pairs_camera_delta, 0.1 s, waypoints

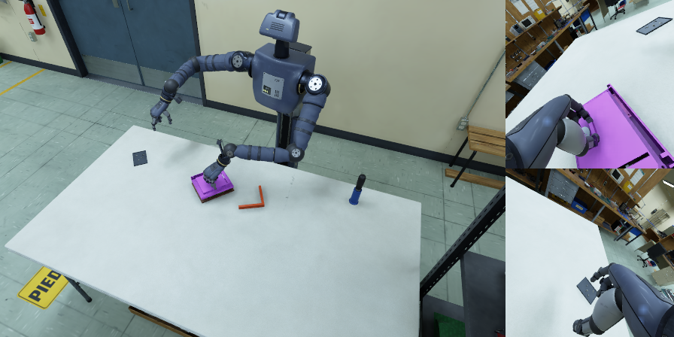R -490 -232 1696, 0 70 72, -78 45 -44, 53, tips 15 0 124, 15 93 125, 7 43 74, -10 40 66, -21 39 59. L -214 61 1640, -4 63 78, 89 -34 31, 10, tips 15 -30 124, 16 -65 125, 6 -45 63, -10 -43 56, -22 -42 51. Base. Camera 2042, 0 -70 -71

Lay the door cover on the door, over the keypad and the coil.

R: position x=+0 y=-1 z=+0 rotation rx=-0.1 ry=+0.7 rz=+0.2 grip=+1 thumb thumb_x=-1 thumb_y=+0 thumb_z=+0 index index_x=+0 index_y=-1 index_z=+0 middle middle_x=+0 middle_y=+0 middle_z=+0 ring ring_x=+0 ring_y=+0 ring_z=+0 little little_x=+0 little_y=+0 little_z=+0 | L: position x=-2 y=+0 z=-1 rotation rx=+0.0 ry=-1.0 rz=-1.1 grip=-10 thumb thumb_x=+1 thumb_y=-11 thumb_z=-3 index index_x=+2 index_y=+10 index_z=-3 middle middle_x=+0 middle_y=+0 middle_z=+0 ring ring_x=+0 ring_y=+0 ring_z=+0 little little_x=+1 little_y=+0 little_z=+1 | base forward=+0 left=+0 turn_left=+0.0
